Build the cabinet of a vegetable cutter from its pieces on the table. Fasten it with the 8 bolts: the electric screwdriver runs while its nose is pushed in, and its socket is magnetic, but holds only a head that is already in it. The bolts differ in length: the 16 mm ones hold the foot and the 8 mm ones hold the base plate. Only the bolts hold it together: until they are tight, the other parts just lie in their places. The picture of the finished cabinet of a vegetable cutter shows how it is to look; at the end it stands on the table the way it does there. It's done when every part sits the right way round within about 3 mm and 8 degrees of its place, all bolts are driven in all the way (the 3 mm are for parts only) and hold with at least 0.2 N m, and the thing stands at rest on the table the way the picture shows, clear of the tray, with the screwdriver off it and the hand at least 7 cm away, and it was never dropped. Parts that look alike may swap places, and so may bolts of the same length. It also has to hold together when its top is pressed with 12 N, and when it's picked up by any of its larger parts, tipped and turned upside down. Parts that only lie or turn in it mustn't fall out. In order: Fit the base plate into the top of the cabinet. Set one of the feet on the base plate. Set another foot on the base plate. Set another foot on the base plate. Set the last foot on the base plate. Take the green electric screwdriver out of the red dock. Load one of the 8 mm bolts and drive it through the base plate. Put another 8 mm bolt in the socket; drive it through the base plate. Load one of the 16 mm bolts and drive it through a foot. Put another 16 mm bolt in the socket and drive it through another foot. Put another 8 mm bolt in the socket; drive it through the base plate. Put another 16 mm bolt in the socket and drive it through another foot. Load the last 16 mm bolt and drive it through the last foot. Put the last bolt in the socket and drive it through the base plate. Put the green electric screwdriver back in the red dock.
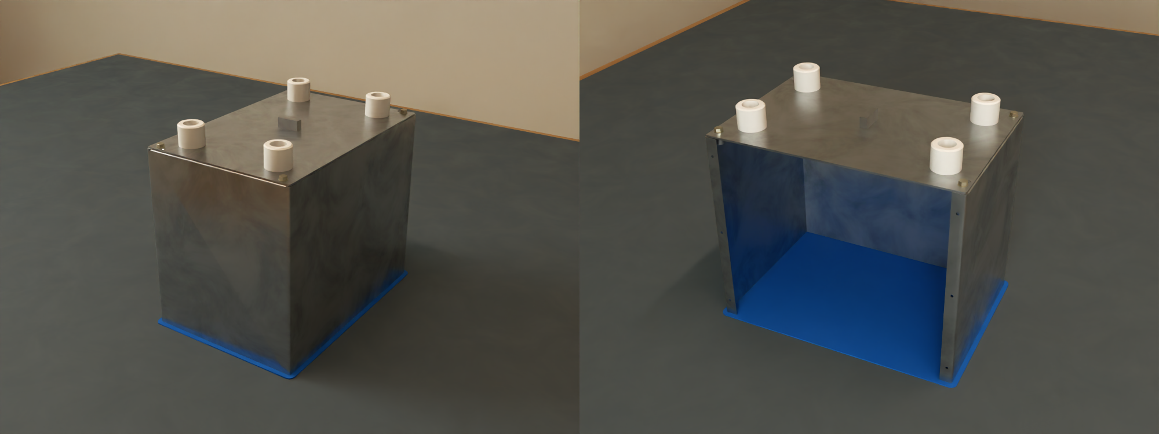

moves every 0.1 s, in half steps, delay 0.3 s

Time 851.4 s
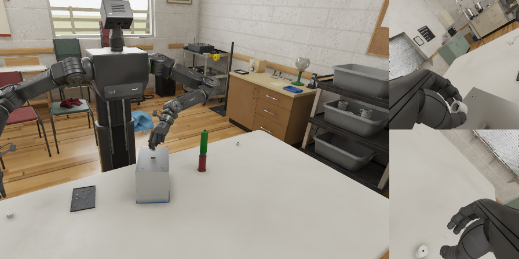C526 R331668440500600501553500415026t512520605i520559605m506559605r492534556l482533550e300606529 L467641488484595475526529592014t513474604i520448605m506446605r492464547l482465543e530598580

L498534484522486486500
L497534494514490491500
L499530499t502488496
L500520503503498497500
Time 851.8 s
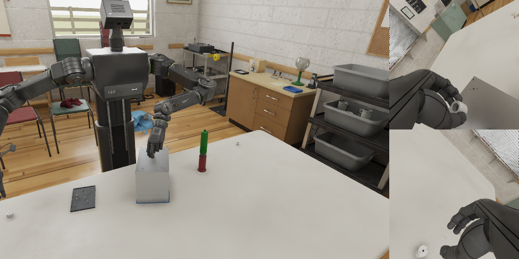C526 R331668440500600501553500415026t512520605i520559605m506559605r492534556l482533550e300606529 L466646482498600493517507598014t513474604i520448605m506446605r492464547l482465543e524596564

R500498503 L501512501
hold
hold
Lt500489496
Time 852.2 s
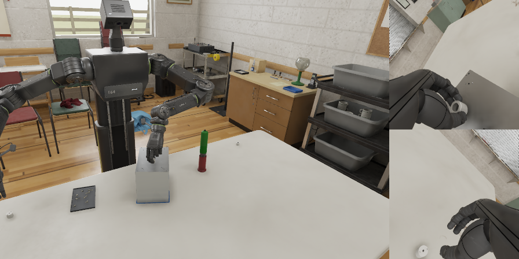C526 R331668440500600501553500415026t512520605i520559605m506559605r492534556l482533550e300606529 L466651481500600498514502599014t514474604i520448605m506446605r492464547l482465543e521598560

hold
hold
Lt501489497
hold
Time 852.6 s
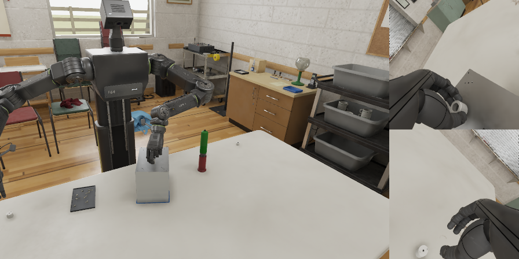C526 R331668440500600501553500415026t512520605i520559605m506559605r492534556l482533550e300606529 L466651481501600498514502599014t514474604i520448605m506446605r492464547l482465543e521598560

hold
hold
hold
hold
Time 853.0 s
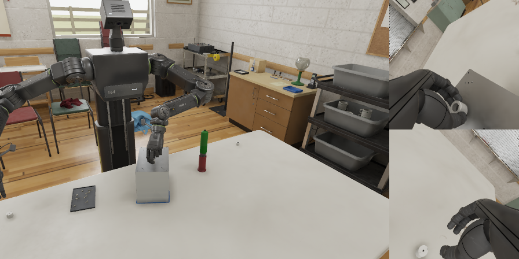C526 R331668440500600501553500415026t512520605i520559605m506559605r492534556l482533550e300606529 L466651481501600498514502599014t513474604i520448605m506446605r492464547l482465543e521598560

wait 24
Lt500489496
hold
hold
hold
Lt501489497
hold
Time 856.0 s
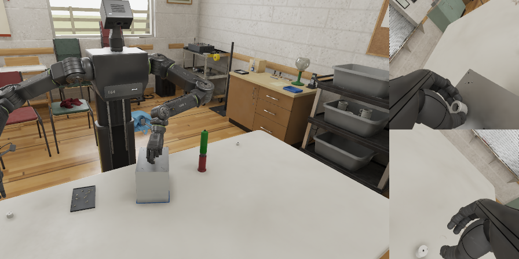C526 R331668440500600501553500415026t512520605i520559605m506559605r492534556l482533550e300606529 L466651481501600498514502599014t513474604i520448605m506446605r492464547l482465543e521598560

hold
hold
hold
hold
hold
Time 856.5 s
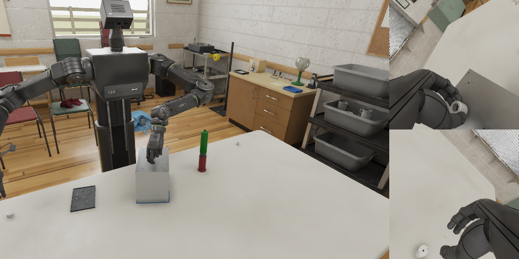C526 R331668440500600501553500415026t512520605i520559605m506559605r492534556l482533550e300606529 L466651481501600498514502599014t513474604i520448605m506446605r492464547l482465543e521598560

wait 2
L501502504
L501504504
L501508504
L500508503
L500506503
Lt501492498i499504499m499505498
Lt500498500i500501500m500501500
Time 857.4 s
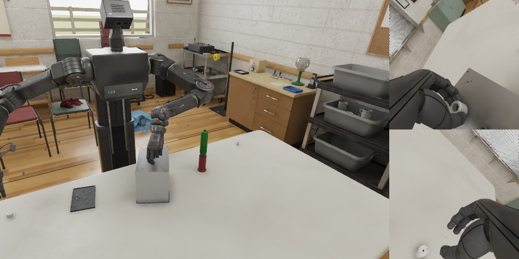C526 R331668440500600501553500415026t512520605i520559605m506559605r492534556l482533550e300606529 L467652481501600498514502599014t513474604i520448605m506446605r492464547l482465543e521598560

L500500503t500501500i500499500m500499500
Lt500501500i500498500m501498500
Lt500502500i500498500m500498500
L500500503t500502500i500497500m500497500
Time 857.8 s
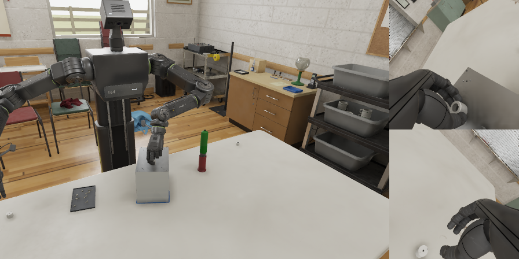C526 R331668440500600501553500415026t512520605i520559605m506559605r492534556l482533550e300606529 L466653481501600498514502599015t513475604i520447605m505446605r492464547l482465543e521599561

Lt500506500i500494500m500494500r500500501l500500501
Lt500506500i500494500r500501503l500501503
Lt500505500i500495500r500502506
Lt500503500r500500504l500501505
Lr500500502l500500503
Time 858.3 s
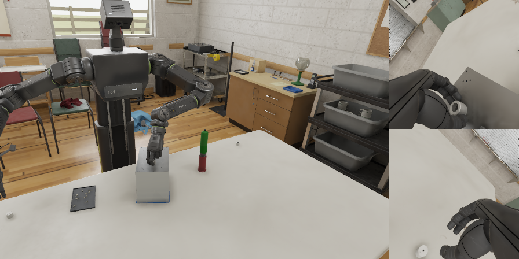C526 R331668440500600501553500415026t512520605i520559605m506559605r492534556l482533550e300606529 L466653481501600498514502599025t513479604i520442605m506440605r492464547l482465543e521599560

Lr500500502
Ll500500501
Ll500500501
Lr500501502l501501502
hold
